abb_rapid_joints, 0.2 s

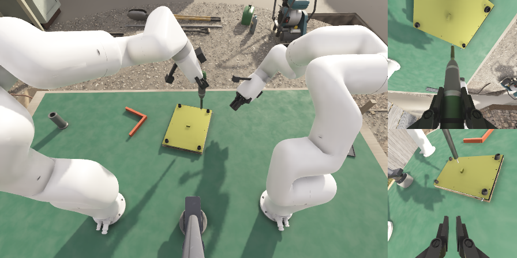R joints 4 25 -9 109 41 86 -117, 480 -207 125, -44 64 -63, 89 22 -39, 13. L joints 3 -4 34 117 28 49 122, 452 -40 300, 9 -46 -88, 98 18 0, 30. Camera -90 -1 795, 55 -1 -84, -2 -100 0
T_ROB_R: MoveAbsJ [4.3,25.1,-8.6,108.9,40.6,86.2,-116.6], vmax, fine, tool0;
T_ROB_R: g_MoveTo 13.0;
T_ROB_L: MoveAbsJ [3.0,-4.0,33.6,116.5,27.9,48.9,122.1], vmax, fine, tool0;
T_ROB_L: g_MoveTo 29.9;

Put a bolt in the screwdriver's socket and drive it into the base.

T_ROB_R: MoveAbsJ [3.5,22.0,-12.2,112.3,34.9,86.2,-108.8], vmax, fine, tool0;
T_ROB_R: g_MoveTo 8.3;
T_ROB_L: MoveAbsJ [2.5,-3.2,33.0,116.5,27.6,48.3,121.8], vmax, fine, tool0;
T_ROB_L: g_MoveTo 0.3;
